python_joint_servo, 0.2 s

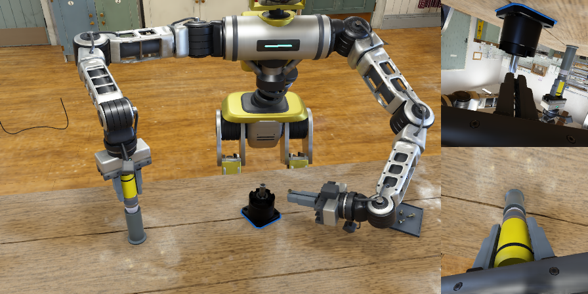R joints 100 67 -106 93 -86 84 -7, 450 -384 915, -1 0 -100, 53 -85 0, 34. L joints 60 25 -82 59 -32 82 73, 418 13 859, -51 -84 -21, 86 -52 0, 4. Torso joints 385. Base. Camera 1177 -194 1535, -82 3 -57, 3 100 0
right.servo_j([1.745, 1.166, -1.848, 1.620, -1.506, 1.458, -0.116])
right.gripper.move(0.034)
left.servo_j([1.046, 0.433, -1.438, 1.028, -0.551, 1.431, 1.280])
left.gripper.move(0.004)
torso.move(0.385)
base.move(0.000, 0.000, 0.000)

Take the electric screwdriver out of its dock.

right.servo_j([1.758, 1.169, -1.840, 1.624, -1.500, 1.478, -0.114])
right.gripper.move(0.024)
left.servo_j([1.046, 0.435, -1.437, 1.032, -0.551, 1.429, 1.280])
left.gripper.move(0.000)
